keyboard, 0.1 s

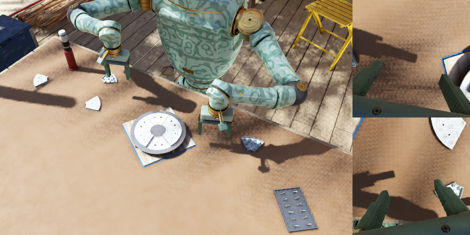R -245 855 1000, 1 100 0, -98 1 21, 73. L 142 909 733, 0 100 0, -99 0 11, 96. Base. Camera 976, 0 75 66, 100 0 0

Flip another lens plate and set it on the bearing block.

L> d24 f2 s2 q3
